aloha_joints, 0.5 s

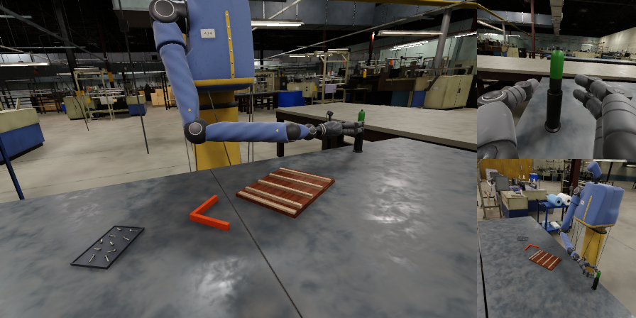R joints 24 -3 -76 82 -15 7 112, 436 592 147, -2 100 2, 100 2 0, 66, tips 0 -45 176, 15 43 178, -15 44 178. Torso joints 843. Base. Camera 1343 -292 374, -91 27 -31, 30 95 -6
[0.422, -0.048, -1.319, 1.426, -0.259, 0.117, 1.949, 0.43, 0.000, -0.045, 0.176, 0.015, 0.043, 0.178, -0.015, 0.044, 0.178, 0.843, 0.000, 0.000, 0.000]

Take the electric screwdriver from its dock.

[0.429, -0.120, -1.330, 1.335, -0.248, 0.133, 1.937, 0.43, 0.000, -0.045, 0.176, 0.015, 0.043, 0.178, -0.015, 0.043, 0.178, 0.842, 0.000, 0.000, 0.000]
